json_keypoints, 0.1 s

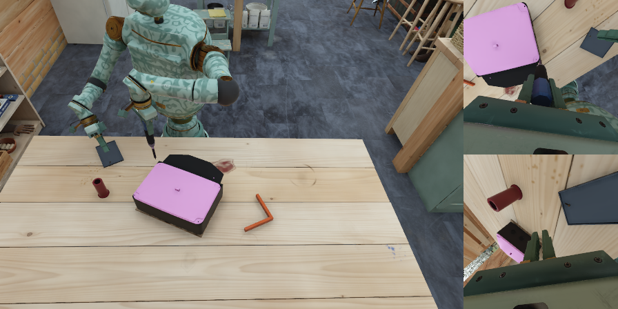R 477 -56 115, 20 58 -79, -57 -58 -58, 8. L 420 174 305, 1 -1 -100, -35 -94 0, 27. Base. Camera 974 799 1083, -59 -28 -76, -48 88 4
{"right": {"points": [453.2, -125.7, 209.0, 485.0, -47.6, 122.5, 469.2, -63.8, 106.5]}, "left": {"points": [418.6, 175.5, 425.3, 411.4, 152.4, 305.4, 428.1, 196.5, 305.2]}, "base": [0.0, 0.0, 0.000]}

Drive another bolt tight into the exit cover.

{"right": {"points": [450.5, -118.3, 205.5, 482.7, -48.7, 112.1, 473.3, -71.2, 96.5]}, "left": {"points": [412.5, 188.7, 424.5, 411.6, 178.6, 304.5, 417.0, 198.3, 304.6]}}
